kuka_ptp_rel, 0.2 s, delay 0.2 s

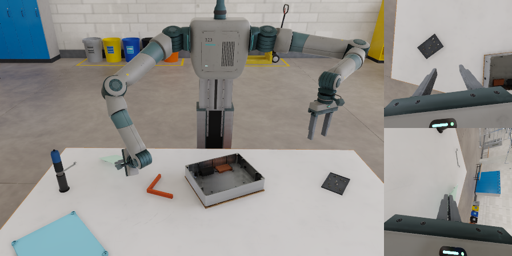R joints 65 39 -122 75 -101 99 104, 400 -514 68, -59 -63 -51, -51 -20 83, 3. L joints 66 79 -82 124 77 -80 71, 433 441 259, 0 0 -100, 44 -90 0, 72. Torso joints 870. Base. Camera 1604 -110 896, -89 -2 -46, -2 100 -1

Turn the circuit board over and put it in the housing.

R: PTP_REL {A1 3.19, A2 2.48, A3 0.44, A4 5.07, A5 1.06, A6 2.83, A7 0.41}
R: GRIP(3.6)
L: PTP_REL {A1 1.19, A2 -1.87, A3 0.66, A4 0.82, A5 0.71, A6 -2.06, A7 -4.21}
L: GRIP(70.5)
